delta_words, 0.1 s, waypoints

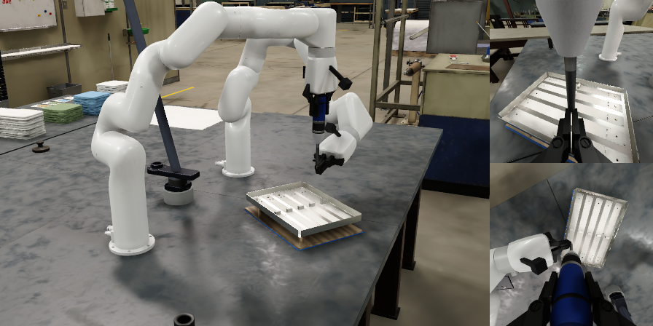R 217 334 1493, 0 100 0, -76 0 -65, 38. L 233 527 1514, -61 36 -71, -76 0 66, 2. Camera 1432, 0 32 95, 100 1 0

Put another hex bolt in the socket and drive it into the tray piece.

R left 2 up 2 away 3 ccw 17 tipright 1 close 36 L right 0 tipaway 0 close 2
